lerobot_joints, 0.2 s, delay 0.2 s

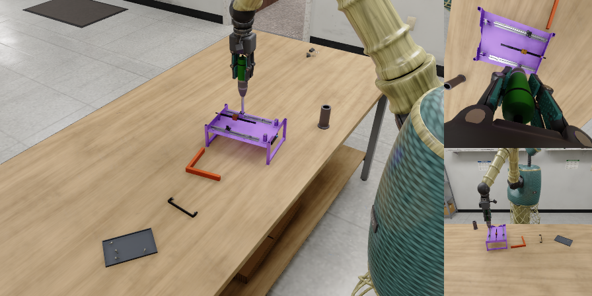R joints 146 12 -46 104 23 -47 -132, 562 -677 268, 0 -1 -100, 95 -33 0, 35. Torso joints 608. Base. Camera 414 646 946, 14 -78 -61, -99 -15 -3
{"j1.pos": 146.1, "j2.pos": 11.6, "j3.pos": -46.3, "j4.pos": 103.6, "j5.pos": 22.6, "j6.pos": -46.7, "j7.pos": -132.0, "grip.pos": 31, "t1.pos": 608.0, "forward.pos": 0.0, "left.pos": 0.0, "turn_left.pos": 0.0}

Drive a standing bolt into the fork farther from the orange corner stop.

{"j1.pos": 146.0, "j2.pos": 11.9, "j3.pos": -46.1, "j4.pos": 103.7, "j5.pos": 22.6, "j6.pos": -46.2, "j7.pos": -132.1, "grip.pos": 23, "t1.pos": 608.0, "forward.pos": 0.0, "left.pos": 0.0, "turn_left.pos": 0.0}
